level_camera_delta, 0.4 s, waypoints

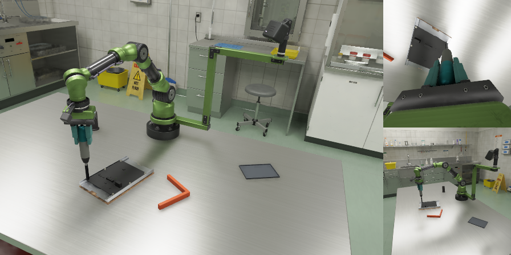R -340 513 888, 0 100 6, -100 0 -9, 31. Camera 703, 3 44 90, 100 -7 0

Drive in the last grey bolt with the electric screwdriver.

R509500500500500505469
